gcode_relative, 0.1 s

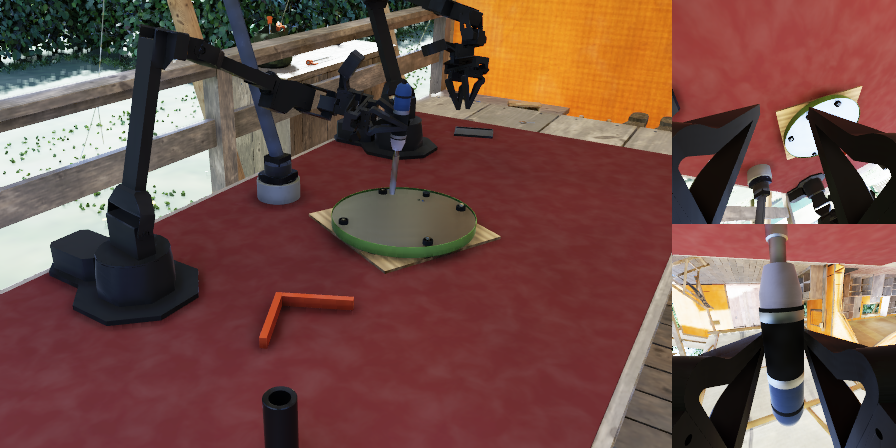R 316 -2 231, 93 32 -17, -32 95 0, 31. L 296 336 190, 12 -33 -94, 76 -58 30, 44. Camera 879 -1085 589, -50 75 -43, 83 55 0

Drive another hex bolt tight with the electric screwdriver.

T1 G91 G1 X14.3 Y16.6 Z2.9 A0.3 B0.4 C-0.3 S26.6
